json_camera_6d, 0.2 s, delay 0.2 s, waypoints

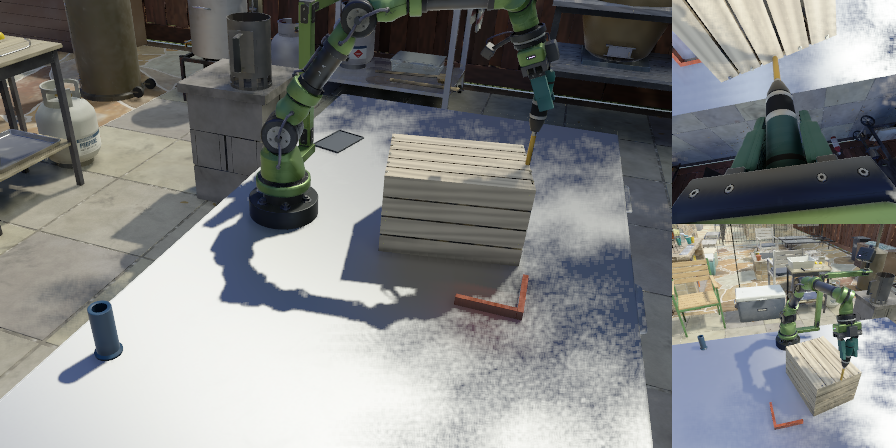R 436 -257 1243, 38 85 37, 33 -50 80, 39. Camera 745, 3 -86 -51
{"arm": {"position": [0.436, -0.257, 1.243], "rotation": [-0.865, 0.180, 0.469, 0.332, -0.495, 0.803], "gripper": 0.039}}

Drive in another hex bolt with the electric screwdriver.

{"arm": {"position": [0.437, -0.271, 1.234], "rotation": [-0.870, 0.171, 0.462, 0.334, -0.485, 0.809], "gripper": 0.000}}
